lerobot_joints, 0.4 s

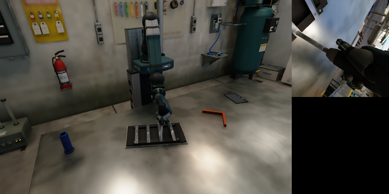R joints 21 48 96 -23 -85, 707 -286 163, 39 -80 -46, 80 54 -26, 0, tips 66 96 79, 21 33 74, 5 29 66. Torso joints 645. Base. Camera 1212 -543 600, -81 35 -47, 42 91 -5
{"j1.pos": 21.2, "j2.pos": 48.3, "j3.pos": 95.9, "j4.pos": -22.9, "j5.pos": -85.2, "grip.pos": 0, "thumb_x.pos": 65.6, "thumb_y.pos": 96.2, "thumb_z.pos": 78.7, "index_x.pos": 21.1, "index_y.pos": 32.7, "index_z.pos": 73.6, "middle_x.pos": 5.1, "middle_y.pos": 29.3, "middle_z.pos": 65.7, "t1.pos": 645.4, "forward.pos": 0.0, "left.pos": 0.0, "turn_left.pos": 0.0}

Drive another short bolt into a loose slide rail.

{"j1.pos": 21.1, "j2.pos": 47.8, "j3.pos": 95.4, "j4.pos": -21.4, "j5.pos": -85.0, "grip.pos": 0, "thumb_x.pos": 64.5, "thumb_y.pos": 95.2, "thumb_z.pos": 80.3, "index_x.pos": 21.4, "index_y.pos": 33.5, "index_z.pos": 65.2, "middle_x.pos": 5.6, "middle_y.pos": 34.7, "middle_z.pos": 57.1, "t1.pos": 645.5, "forward.pos": 0.0, "left.pos": 0.0, "turn_left.pos": 0.0}
